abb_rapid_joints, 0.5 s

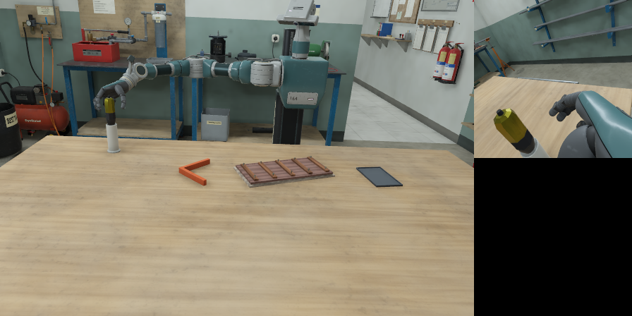R joints 92 119 -91 76 114 -31 39, 326 -766 159, 79 21 -57, 25 -97 -1, 71, tips 15 4 124, 24 90 125, 6 90 125, -10 40 66, -21 39 60. Torso joints 526. Base. Camera 1684 -306 527, -92 2 -38, 1 100 4
MoveAbsJ [92.4,118.7,-91.2,76.4,113.9,-31.1,38.7], vmax, fine, tool0;
g_MoveTo 71.3;
Set_thumb [14.7,3.7,124.2];
Set_index [23.8,89.8,125.4];
Set_middle [6.2,90.1,125.1];
Set_ring [-9.6,40.2,65.6];
Set_little [-20.9,39.4,59.8];
Set_torso [525.6];
Set_base [0.0,0.0,0.0];

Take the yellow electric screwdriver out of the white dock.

MoveAbsJ [76.1,116.1,-85.4,82.6,98.0,-20.3,66.5], vmax, fine, tool0;
g_MoveTo 71.5;
Set_thumb [14.8,3.4,124.2];
Set_index [23.8,90.0,125.4];
Set_middle [6.2,90.3,125.1];
Set_ring [-9.7,39.6,64.8];
Set_little [-20.8,39.4,59.9];
Set_base [0.0,-0.3,0.0];
